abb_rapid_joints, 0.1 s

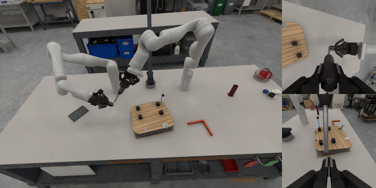R joints -76 61 -75 108 4 60 96, 406 -316 210, 0 83 -56, 100 0 0, 2. L joints 18 34 -55 68 15 62 -65, 400 -188 381, 1 -52 -86, 0 -86 52, 31. Camera 1043 -77 929, -71 -2 -71, 2 100 -5
T_ROB_R: MoveAbsJ [-76.4,61.4,-74.9,107.9,3.6,59.7,96.4], vmax, fine, tool0;
T_ROB_R: g_MoveTo 1.7;
T_ROB_L: MoveAbsJ [18.3,34.3,-55.0,67.5,14.8,62.4,-64.7], vmax, fine, tool0;
T_ROB_L: g_MoveTo 30.6;

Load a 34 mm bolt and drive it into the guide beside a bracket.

T_ROB_R: MoveAbsJ [-76.4,61.3,-75.1,107.9,3.4,59.8,96.3], vmax, fine, tool0;
T_ROB_R: g_MoveTo 0.1;
T_ROB_L: MoveAbsJ [18.2,34.2,-55.0,67.6,14.7,62.3,-64.6], vmax, fine, tool0;
T_ROB_L: g_MoveTo 19.6;
